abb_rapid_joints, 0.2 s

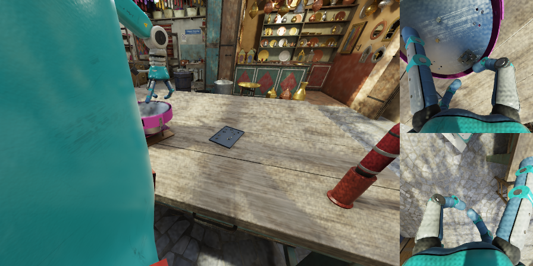R joints 67 70 -48 123 97 -101 73, 375 -272 279, 0 0 -100, 100 -9 0, 8, tips 0 -11 111, 96 0 109, 0 11 111, -96 0 108. L joints 38 111 -76 93 -65 59 118, 260 657 141, -7 -4 -100, -68 73 2, 32, tips 0 23 111, 92 0 112, 0 -23 111, -96 0 108. Torso joints 460. Base. Head 60 32. Camera 121 78 315, 42 74 -52, 87 -50 0
T_ROB_R: MoveAbsJ [67.4,69.9,-48.1,123.0,97.2,-101.0,72.8], vmax, fine, tool0;
T_ROB_R: g_MoveTo 7.8;
T_ROB_R: Set_thumb [0.0,-10.6,110.7];
T_ROB_R: Set_index [96.1,0.0,108.5];
T_ROB_R: Set_middle [0.0,10.6,110.6];
T_ROB_R: Set_ring [-96.4,0.0,108.3];
T_ROB_L: MoveAbsJ [38.5,111.2,-75.5,92.7,-65.4,58.7,118.3], vmax, fine, tool0;
T_ROB_L: g_MoveTo 32.2;
T_ROB_L: Set_thumb [0.0,23.1,111.5];
T_ROB_L: Set_index [92.3,0.0,112.0];
T_ROB_L: Set_middle [0.0,-22.5,111.2];
T_ROB_L: Set_ring [-95.6,0.0,108.4];
Set_torso [460.0];
Set_base [0.0,0.0,0.0];
Set_head [60.1,31.6];

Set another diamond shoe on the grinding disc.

T_ROB_R: g_MoveTo 7.4;
T_ROB_R: Set_thumb [0.0,-10.7,110.7];
T_ROB_R: Set_index [96.6,0.0,108.9];
T_ROB_R: Set_middle [0.0,11.1,110.6];
T_ROB_R: Set_ring [-96.5,0.0,108.2];
T_ROB_L: MoveAbsJ [39.6,109.3,-73.7,91.7,-68.7,60.8,121.6], vmax, fine, tool0;
T_ROB_L: Set_thumb [0.0,22.4,111.4];
T_ROB_L: Set_index [95.1,0.0,109.3];
T_ROB_L: Set_middle [0.0,-22.2,111.1];
T_ROB_L: Set_ring [-95.8,0.0,108.2];
Set_base [0.1,0.0,0.0];
